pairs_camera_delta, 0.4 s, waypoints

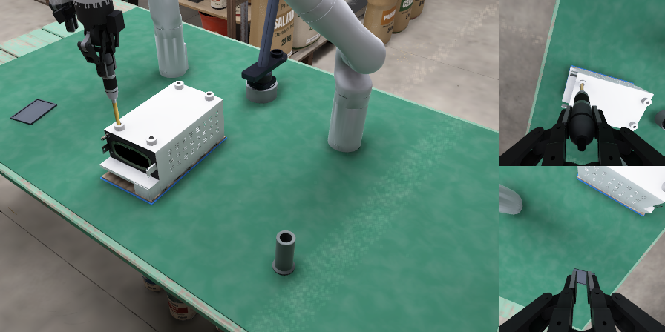R -464 -378 1242, 0 76 65, -12 65 -75, 14. L -316 -227 1051, -1 76 65, 29 -62 73, 29. Camera 826, 1 -76 -65

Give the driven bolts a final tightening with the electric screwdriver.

R: position x=+1 y=+0 z=+0 grip=+1 | L: position x=+0 y=+8 z=+8 rotation rx=+0.4 ry=-0.1 rz=-0.3 grip=-29
